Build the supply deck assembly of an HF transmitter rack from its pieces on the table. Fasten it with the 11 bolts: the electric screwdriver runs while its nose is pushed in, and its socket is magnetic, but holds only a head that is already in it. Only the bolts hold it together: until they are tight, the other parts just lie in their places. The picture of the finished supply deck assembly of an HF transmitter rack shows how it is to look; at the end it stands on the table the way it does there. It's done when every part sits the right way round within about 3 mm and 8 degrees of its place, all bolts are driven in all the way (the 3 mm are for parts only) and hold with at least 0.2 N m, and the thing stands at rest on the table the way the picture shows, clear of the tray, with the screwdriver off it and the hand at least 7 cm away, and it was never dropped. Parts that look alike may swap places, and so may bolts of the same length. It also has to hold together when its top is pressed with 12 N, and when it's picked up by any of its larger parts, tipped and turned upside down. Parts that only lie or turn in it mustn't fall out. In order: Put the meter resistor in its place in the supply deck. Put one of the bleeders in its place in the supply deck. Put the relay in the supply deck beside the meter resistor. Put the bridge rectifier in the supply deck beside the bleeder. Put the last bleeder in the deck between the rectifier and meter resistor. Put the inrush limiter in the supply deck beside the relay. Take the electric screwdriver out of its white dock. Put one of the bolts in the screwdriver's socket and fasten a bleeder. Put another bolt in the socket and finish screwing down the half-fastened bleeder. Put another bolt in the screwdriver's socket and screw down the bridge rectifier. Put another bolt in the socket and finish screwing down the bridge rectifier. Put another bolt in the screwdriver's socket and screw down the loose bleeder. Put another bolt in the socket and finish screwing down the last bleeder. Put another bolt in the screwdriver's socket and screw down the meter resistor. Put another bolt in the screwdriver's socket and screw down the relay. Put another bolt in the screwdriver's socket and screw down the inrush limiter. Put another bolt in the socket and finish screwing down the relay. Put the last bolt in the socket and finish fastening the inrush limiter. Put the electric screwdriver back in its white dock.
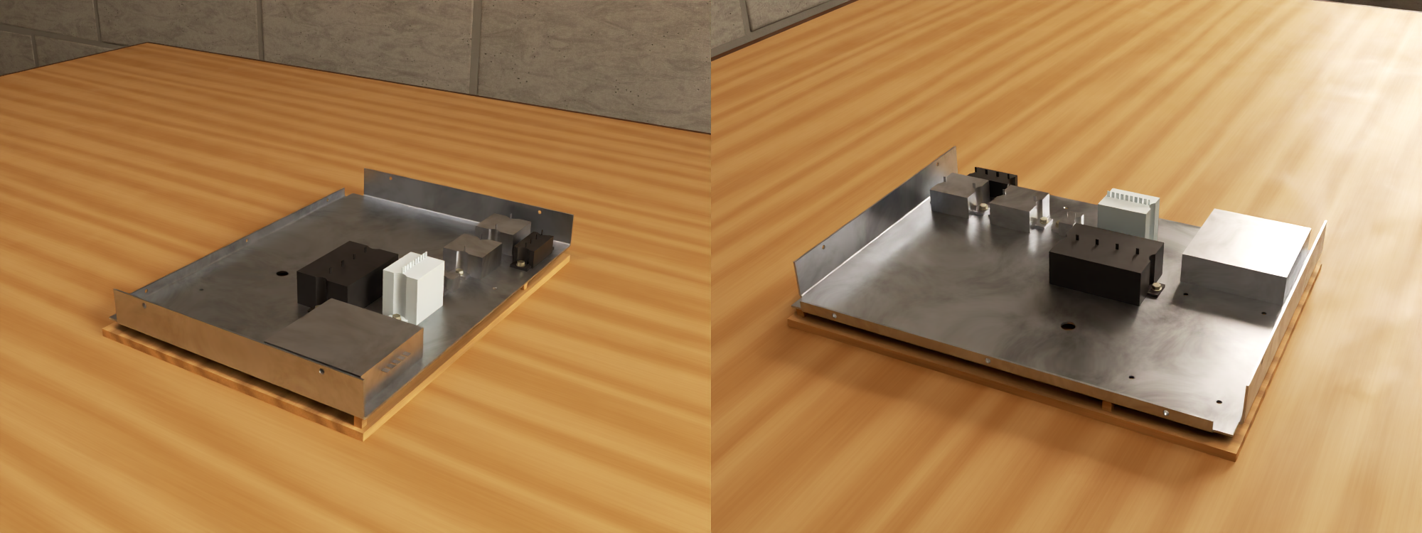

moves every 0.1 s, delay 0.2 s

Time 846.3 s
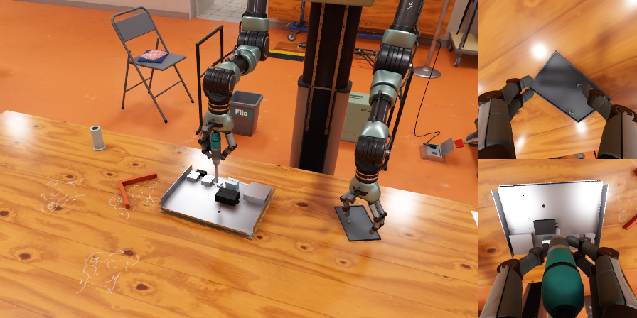C535 R485663489496600499408497538018t500482645i512520646m488514646e512605565 L590697453506600493435509576076t500547645i512455647m488454647e614603523

hold
hold
hold
hold
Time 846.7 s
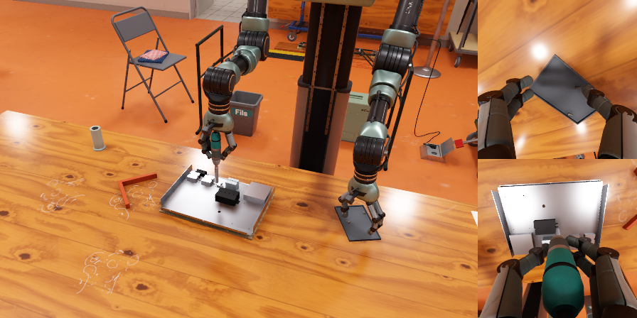C535 R485663489496600499408497538018t500482645i512520646m488514646e513605565 L589697453506600493435509576076t500547645i512455647m488454647e613602523

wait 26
L500499501
L500502501
L500506501
L501508501
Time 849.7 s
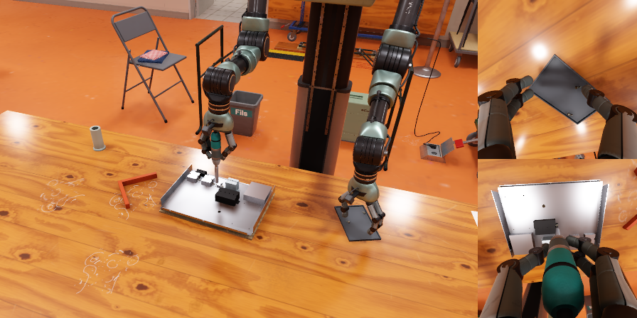C535 R485663489496600499408497538018t500482645i512520646m488514646e513605565 L589697453506600493435509576076t500547645i512455647m488454647e613602522

L501508500
L503507501
L505506501
L508504502
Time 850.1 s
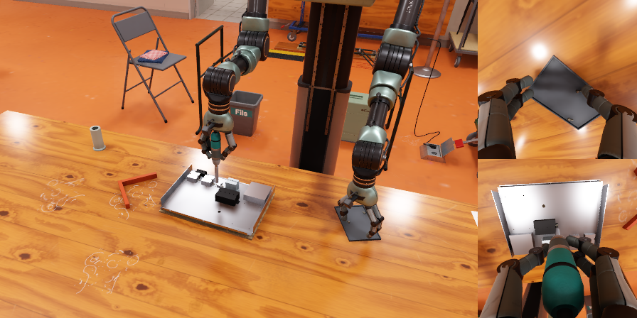C535 R485663488496600499408497538018t500482645i512520646m488514646e513605565 L589701453506600493435509576076t500547645i512455647m488454647e612601519

L509501501
L509499502
L507495501
L503492501
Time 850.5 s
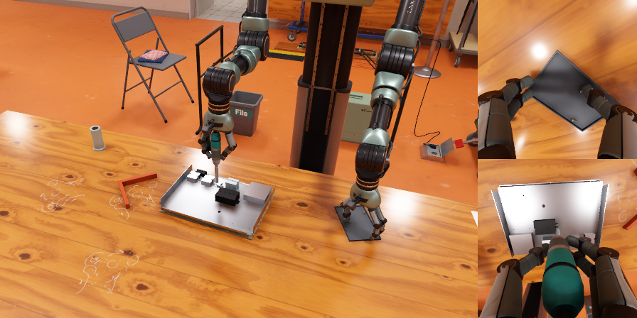C535 R485663489496600499408497538018t500482645i512520646m488514646e513605565 L592702453506600493435509576076t500547645i512455647m488454647e614601520

L500490501
L499489502
L499490501
L500493501
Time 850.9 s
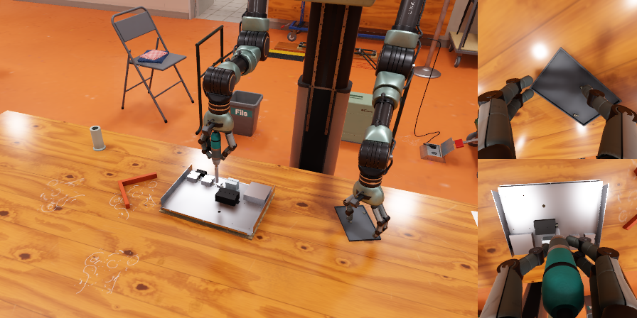C535 R485663489496600499408497538018t500482645i512520646m488514646e513605565 L593699453506600493435509576076t500547645i512455647m488454647e615603523

hold
hold
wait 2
L500499501
hold
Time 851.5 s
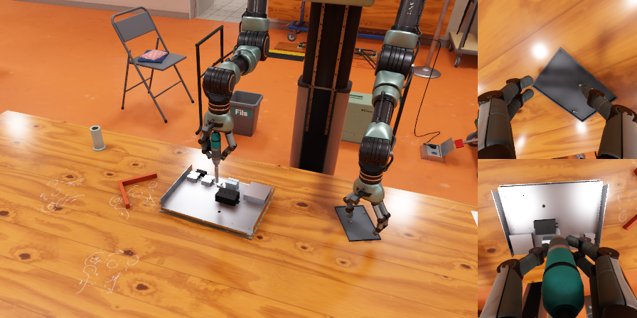C535 R485663489496600499408497538018t500482645i512520646m488514646e512605565 L593697453506600493435509576076t500547645i512455647m488454647e615603523

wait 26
L500499501500502500500t500494495i500506493m500507493
L500499502500508500500t500489490i500512486m500512486
L499499502501516500500t500487485i500512485m500512485
L499500503502524499500t500489489i500511490m500510490
L499500503503530499500t500493494i500510496m500510496
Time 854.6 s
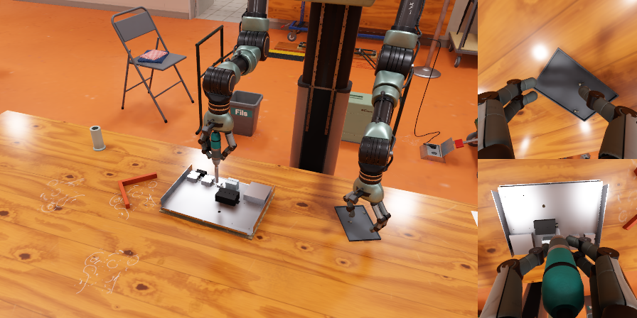C535 R485663489496600499408497538018t500482645i512520646m488514646e513605565 L592698453505600493445509583053t500536636i512466635m488467635e615603524

L498500504503532500500i500510499m500510499
L498499504503533500500t500497500i500512500m500512500
L498499504502533500500t500495500i500512500m500512500
L498499503502534500500t500492500i500507500m500510500
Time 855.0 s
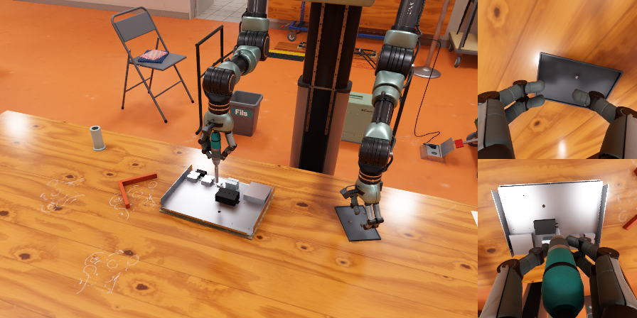C535 R485663489496600499408497538018t500482645i512520646m488514646e513605565 L591698454504600495481505598036t500529629i512477631m488476631e615603523

L498500504502534500500t500488500i500506500m500505500
L498500504502534500500t500489500m500503500
L498500504502534501500t500496499i500501499
L498499503502533501500t500499497i500506497m500506497
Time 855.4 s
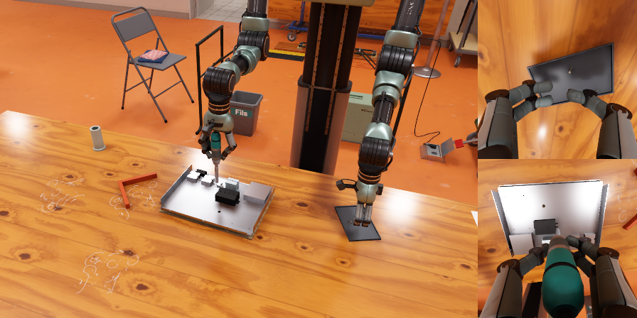C535 R485663489496600499408497538018t500482645i512520646m488514646e513605565 L590698455502600497531502595016t500519630i512486631m488487631e615603524

L498499503502534501500t500494494i500509495m500509495
L498500504502533501500t500491494i500510495m500510495
L498500504501534501500t500493497i500506498m500505498
L499500504501533502500t500501505i500494504m500493504
